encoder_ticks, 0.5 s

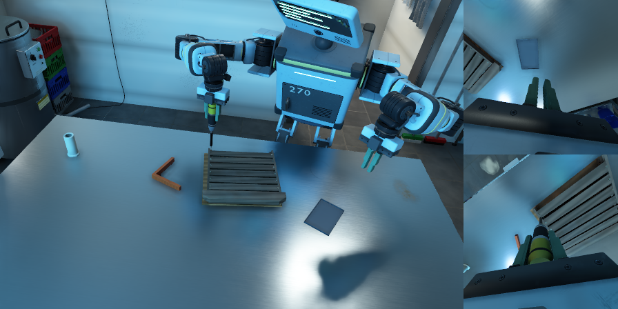R joints 126 63 -84 113 98 -100 51, 460 -318 223, 0 0 -100, 0 100 0, 32. L joints 122 45 -72 93 90 -102 18, 562 259 267, 12 -7 -99, 50 87 0, 11. Torso joints 379. Base. Camera 1493 109 937, -74 -24 -63, -36 93 7
3478,2761,1095,3333,3158,912,2628,32,3432,2564,1223,3105,3075,890,2248,11,379,0,0,2048

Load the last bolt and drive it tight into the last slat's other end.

3458,2780,1062,3362,3131,954,2632,15,3433,2565,1218,3106,3076,894,2249,11,380,0,0,2048
